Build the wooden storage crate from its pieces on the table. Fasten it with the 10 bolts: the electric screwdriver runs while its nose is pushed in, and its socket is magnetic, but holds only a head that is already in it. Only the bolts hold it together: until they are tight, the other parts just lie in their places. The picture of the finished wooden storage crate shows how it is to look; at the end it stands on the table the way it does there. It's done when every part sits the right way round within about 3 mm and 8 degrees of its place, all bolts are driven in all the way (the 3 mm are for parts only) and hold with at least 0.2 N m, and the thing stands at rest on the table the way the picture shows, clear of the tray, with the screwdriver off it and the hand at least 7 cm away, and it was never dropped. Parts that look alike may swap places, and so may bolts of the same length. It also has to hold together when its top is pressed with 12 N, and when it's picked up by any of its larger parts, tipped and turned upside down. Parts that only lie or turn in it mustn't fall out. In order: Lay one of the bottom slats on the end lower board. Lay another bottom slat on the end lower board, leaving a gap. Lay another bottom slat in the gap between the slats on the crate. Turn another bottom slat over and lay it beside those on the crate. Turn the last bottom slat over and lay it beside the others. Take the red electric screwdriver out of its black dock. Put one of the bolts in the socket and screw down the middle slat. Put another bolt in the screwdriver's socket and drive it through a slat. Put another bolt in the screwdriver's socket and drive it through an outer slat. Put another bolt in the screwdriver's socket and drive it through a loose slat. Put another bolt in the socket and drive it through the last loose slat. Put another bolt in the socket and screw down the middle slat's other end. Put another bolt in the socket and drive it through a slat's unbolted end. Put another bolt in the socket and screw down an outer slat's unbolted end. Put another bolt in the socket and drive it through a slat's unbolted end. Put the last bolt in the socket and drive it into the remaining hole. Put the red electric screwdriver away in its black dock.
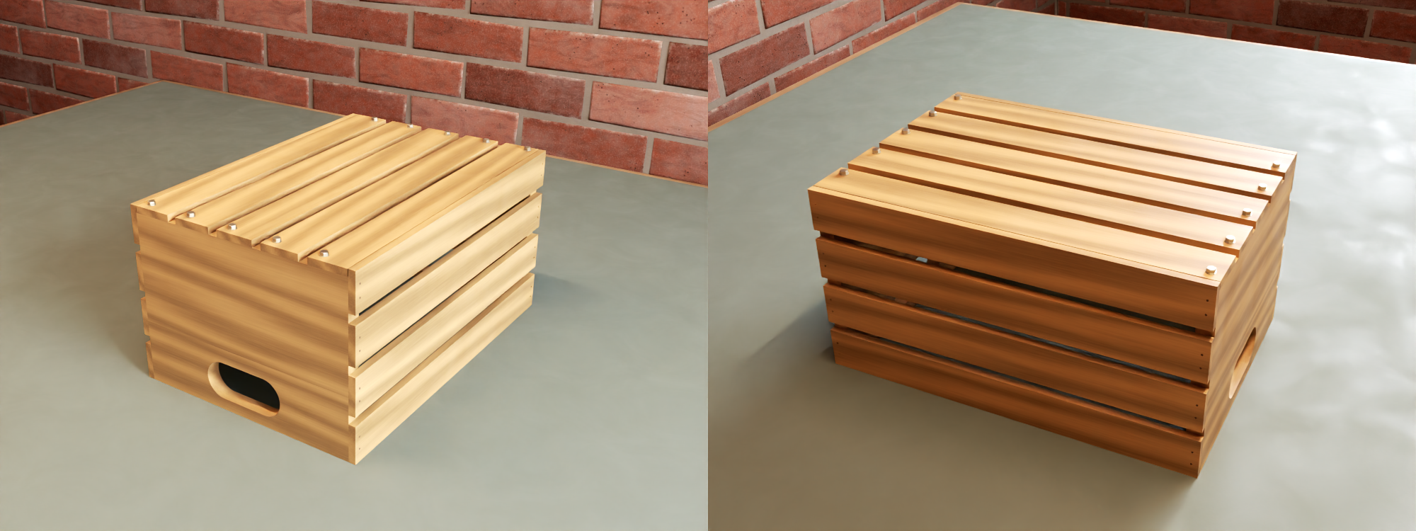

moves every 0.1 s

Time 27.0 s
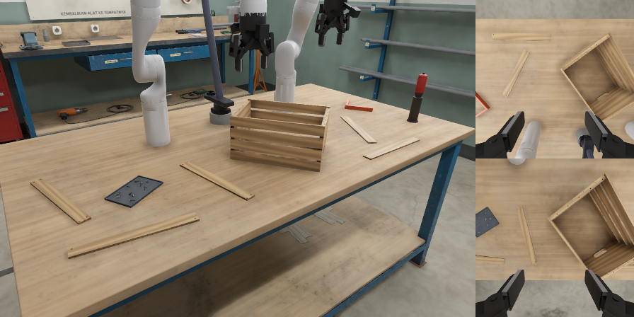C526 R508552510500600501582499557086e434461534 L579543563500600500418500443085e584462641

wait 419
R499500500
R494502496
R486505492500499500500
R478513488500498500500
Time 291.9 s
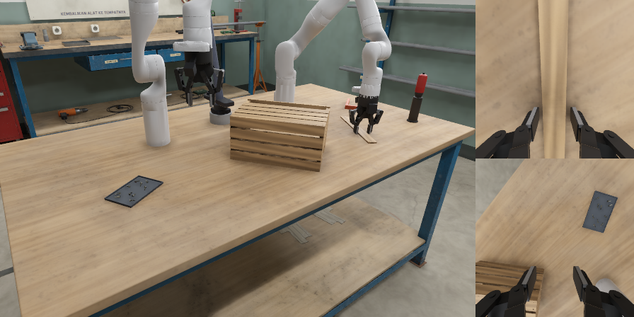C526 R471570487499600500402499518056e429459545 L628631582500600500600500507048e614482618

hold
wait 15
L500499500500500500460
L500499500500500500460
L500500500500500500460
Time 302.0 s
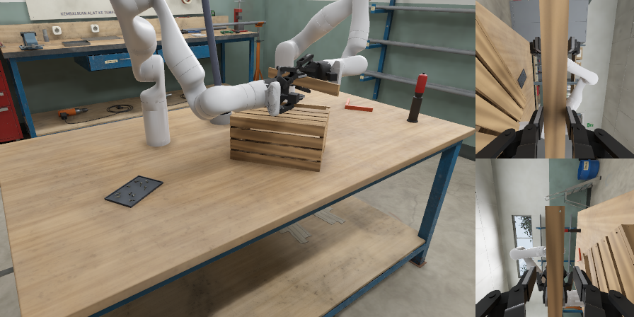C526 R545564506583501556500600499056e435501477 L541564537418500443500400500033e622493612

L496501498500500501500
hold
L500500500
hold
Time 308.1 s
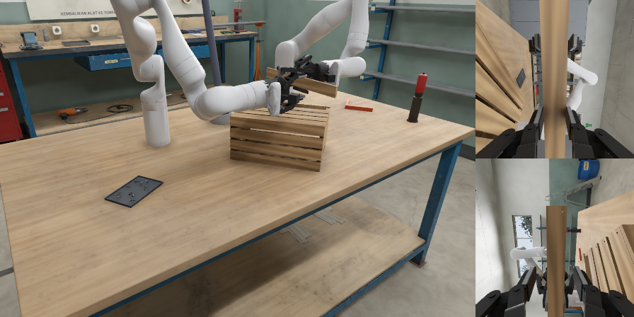C526 R546565506583500556499600500050e435501477 L540564536418500443500400500033e623494611

R511502510
R508500507
R505500503
R504500503
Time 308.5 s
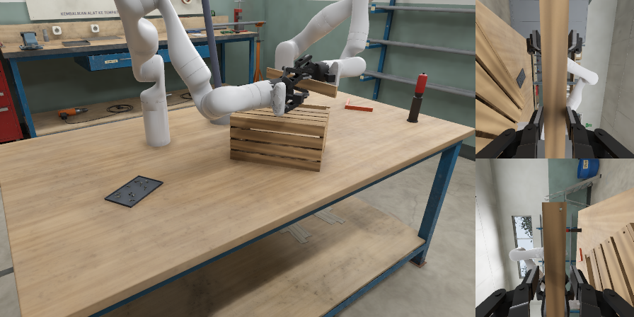C526 R549565509583500556499600501048e438502477 L540564536418500443500400500033e623494611

R504500503
R504501502
R503500502
hold
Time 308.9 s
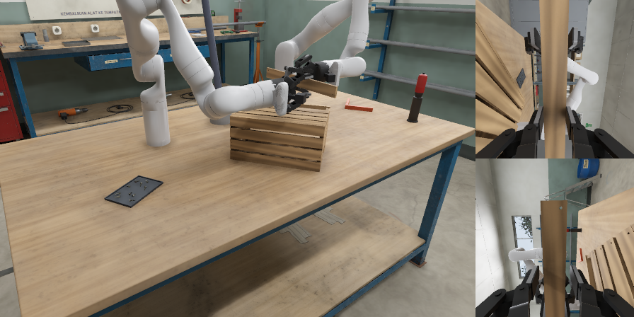C526 R551565510583500556499600501048e439502477 L540564536418500443500400500033e623494611

hold
R500500500
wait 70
R501500501499500500500
hold
hold
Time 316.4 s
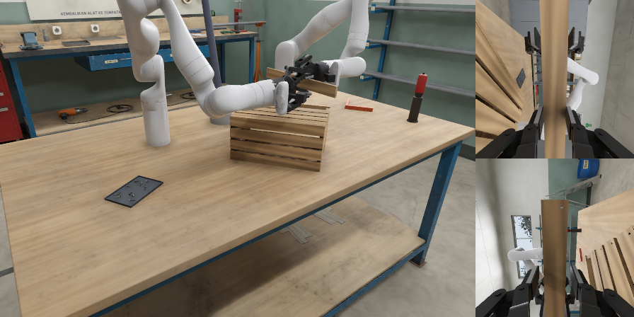C526 R551565510583501556499600500048e439502477 L540564536418500443500400500033e623494611

hold
hold
hold
hold
hold
hold
hold
hold
hold
hold
hold
hold
hold
hold
hold
hold
hold
hold
hold
hold
hold
hold
hold
hold
hold
hold
hold
hold
hold
hold
hold
hold
hold
R499500499
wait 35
R500500500500500500460
R500500500500500500460
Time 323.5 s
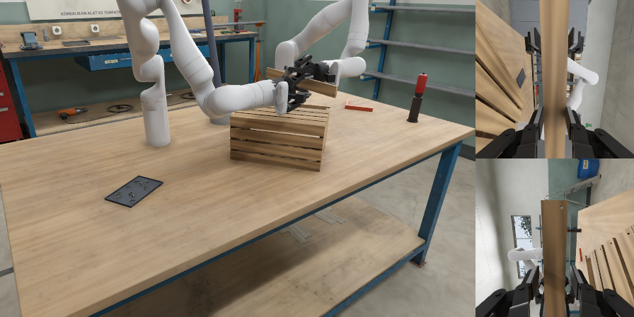C526 R551565510583501556499600500048e439502477 L540564536418500443500400500033e623494611

R500500500500500500460
hold
R500500500500500500490
R500500500500500500490
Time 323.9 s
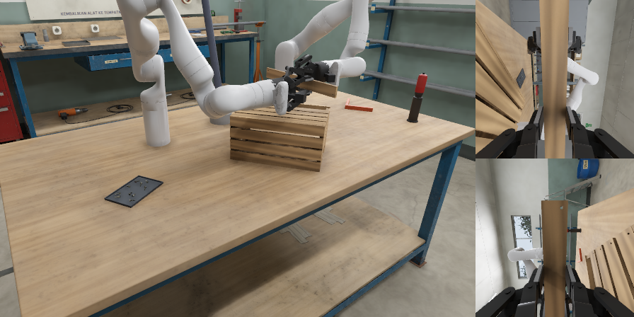C526 R551565510583501556499600500033e439502477 L540564536418500443500400500033e623494611

R500500500500500500490
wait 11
L500500500500500500523
hold
hold
hold
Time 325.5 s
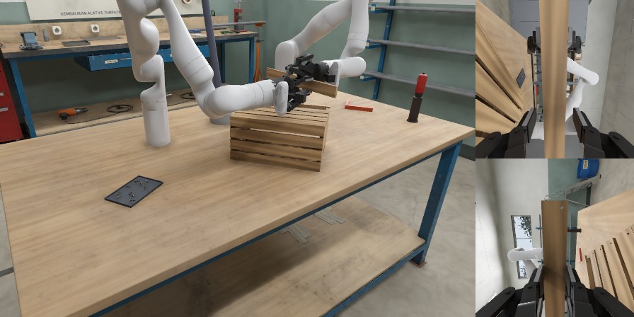C526 R551565510583501556499600500033e439502477 L540564536418500443501400500055e623494611

hold
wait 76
L501500501
R496500498 L504500503
R492499495 L508500506
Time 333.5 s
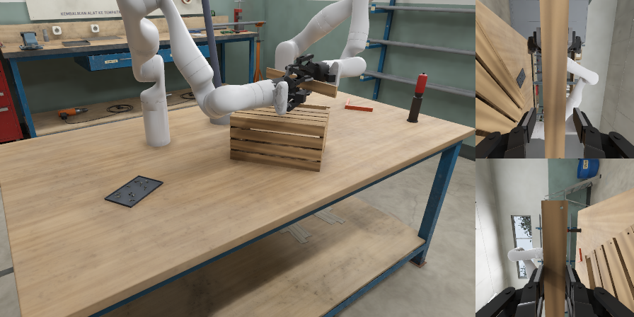C526 R550565510583501556499600500033e439502477 L541564537418500443501400500056e623494612

R487499490 L513500509
R484500489500499500500 L518499511500500499500
R487502498497495507500 L527495515499498497500
R494502511492490514500 L535492520497496494500
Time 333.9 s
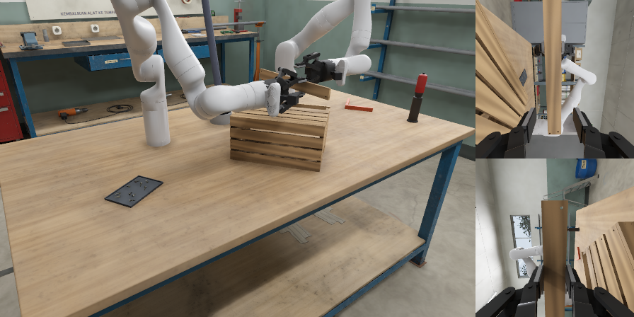C526 R544565507581505558495600499033e436500478 L549564542418501442498400500056e624491618

R500502520488488518500 L540492524496494489500
R502505522487488519500 L542493526495493485515
R504507524486488519500 L545493527495492484500
R505507525485488518500 L547494528496492483500
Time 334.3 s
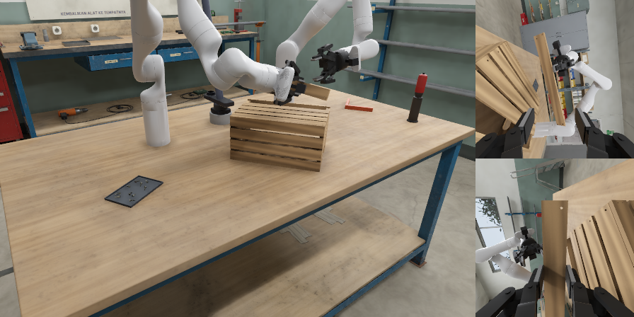C526 R545567516565535568471593479033e445486493 L567560552426512433479402506071e617479636

R506508525484489517500 L546496528497493483500
R506508525483489517500 L545496528497494484500
R507508526482489516500 L545497528498494484500e479485528
R507508525482490514500 L545497528499495484500
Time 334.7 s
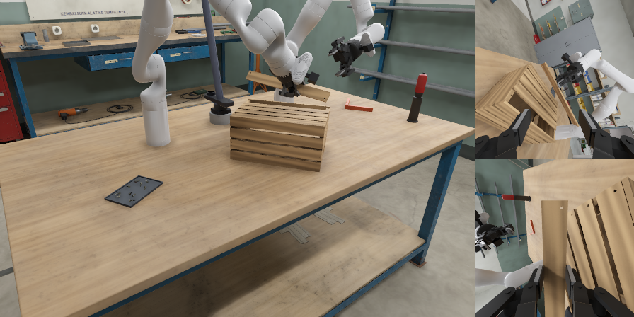C526 R547570526541564565456576453033e457479509 L586559565438525426456411507071e607470650

R506509525481490513500 L545498527499495484500
R506508524480490512500 L545499526500495485500
R508508524479490511500 L545499526500496485500
R508509522479490510500 L546499527501497485500
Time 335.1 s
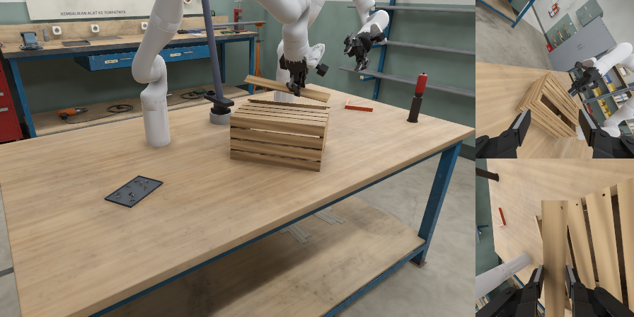C526 R550574536520586548453551428033e467476524 L606558576451537421436423503071e600466656

R508511522479490509500 L547499527502497485500
R507512521478491507500 L546499525502497486500
R506512521478491506500 L546499525502497486500
R506511520478491504500 L545499526503497486500
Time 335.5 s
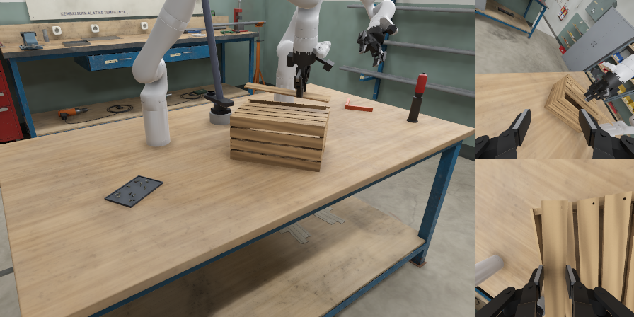C526 R554578545504598521460521411033e477476540 L625558587464548420421438498071e598466659

R506512517481492503500 L546499526504498486500e500501508
R505514513485494502500 L545500525505498487500
R503515507491496501500 L546502525505498488500
R501513503 L545503526505499487500
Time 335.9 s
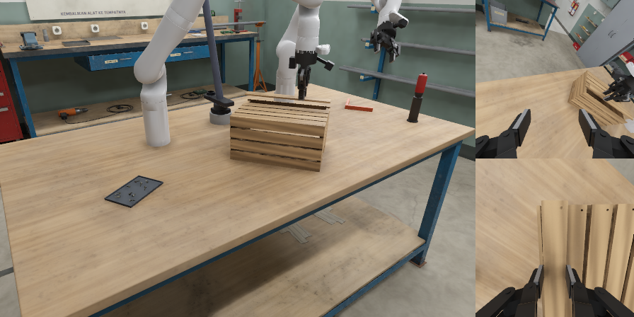C526 R556584551500600499468499405033e482477552 L645558598476559423411455493071e599466662

R499508500 L545504527506499488500
L545503527507499488500
L546505527507500488500
L546508527507500489500
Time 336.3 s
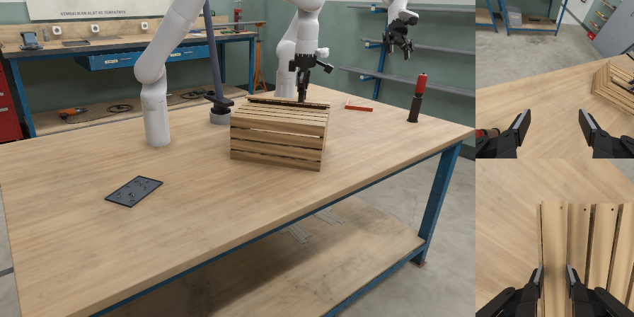C526 R556586551501600499468499405033e482478552 L665559610488569429404473489071e604469663

R500500500 L545509527508500489500
L544509526509500489500e515509504
L541510524509501490500
L537513523509501492500
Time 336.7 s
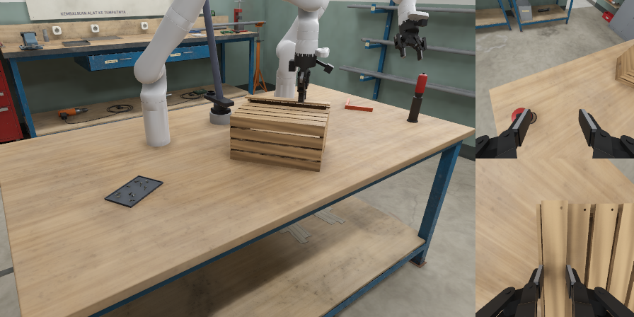C526 R556586551500600499468499405033e482478552 L683563621499578438401489488071e611473665

L532513519508501493500
L527513515507501494500
L521514512506500496500
L517515509504500497500
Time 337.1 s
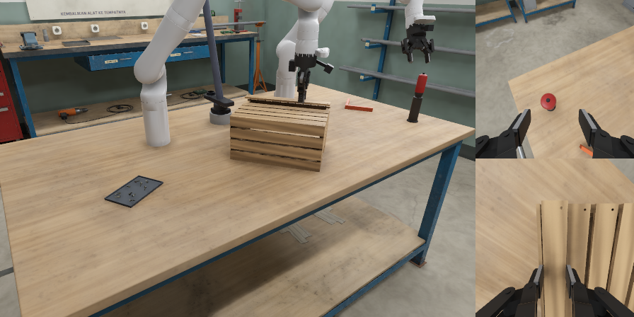C526 R556586551500600499468499405033e482478552 L695569628504584446401498489071e618477664

L511514505
L506512502501500499500
L502507501
L500503500
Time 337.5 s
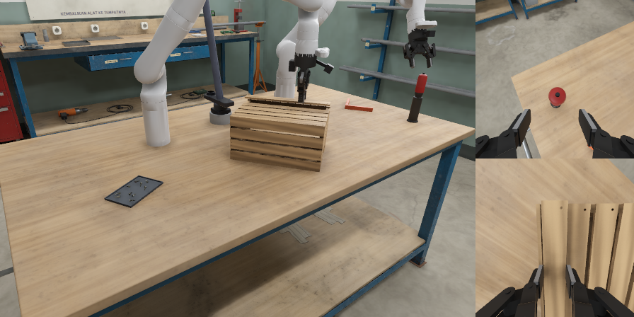C526 R556586551500600499468499405033e482478552 L699574629506585448401500489071e621480664

hold
L500499500
hold
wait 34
R500501500
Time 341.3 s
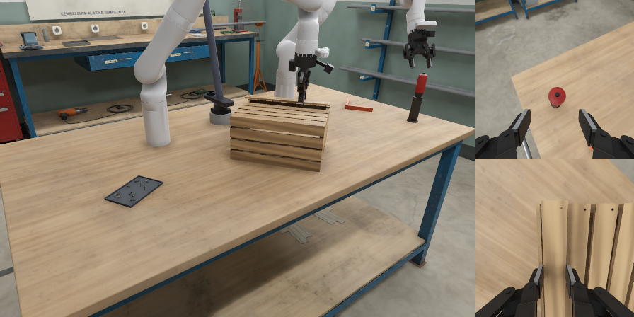C526 R556586551500600499468499405033e482478552 L699574629506585448401500489071e621480664

R501504501
R501506501
R500506502
R500505502
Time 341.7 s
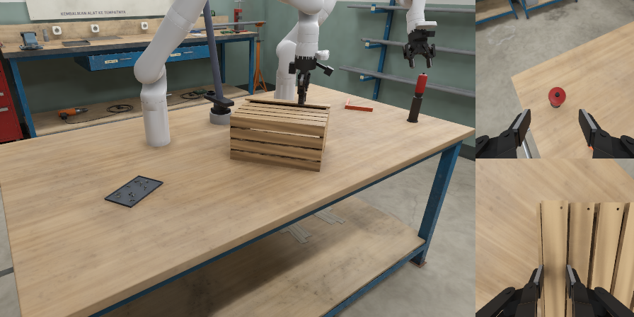C526 R556588551500600499468499405033e483478552 L699574629506585448401500489071e621480664

R501504501
R501504500
R501503499
R500503500
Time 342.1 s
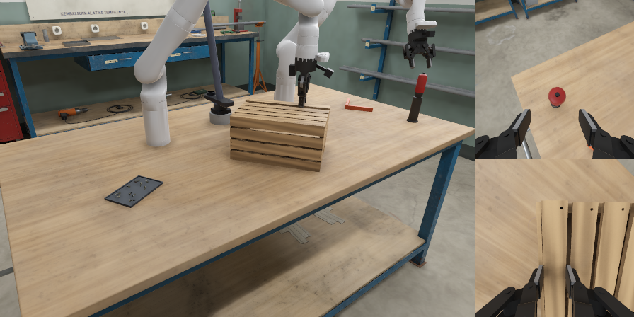C526 R556590551500600499468499405033e484479552 L699574629506585448401500489071e621480664

R500502501
hold
hold
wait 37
R500500501500500500514
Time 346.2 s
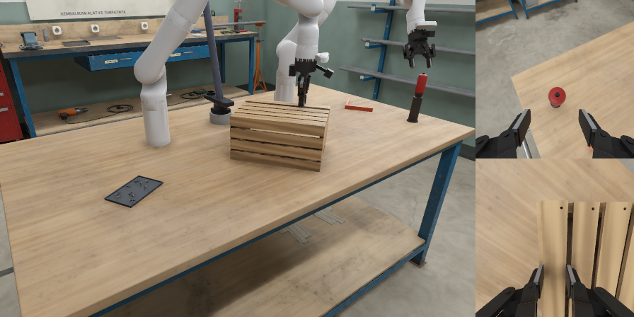C526 R556590552500600499468499405033e484479552 L699574629506585448401500489071e621480664

R500500501500500500510
hold
hold
R500500500
